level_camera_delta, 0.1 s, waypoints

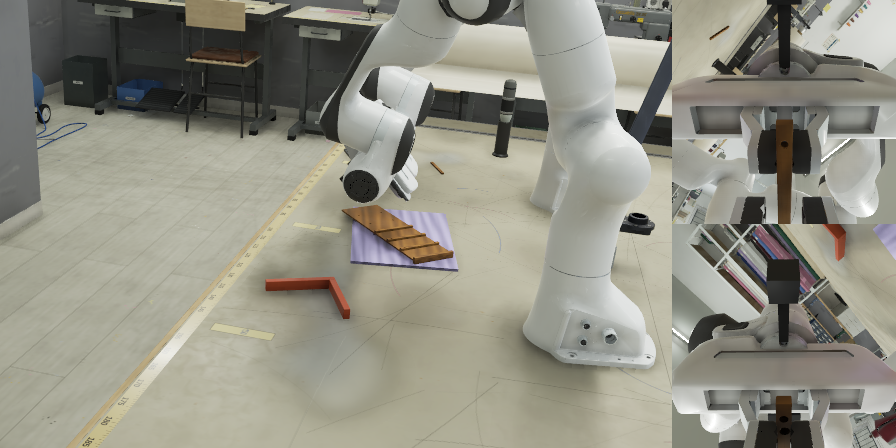R 135 523 1761, -23 0 -97, 66 74 -15, 7. L 149 505 1731, 24 0 97, -65 -74 16, 20. Camera 701, 3 37 93, 100 -7 0

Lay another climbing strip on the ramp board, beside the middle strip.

R500500500500500500493 L501500503499499499500
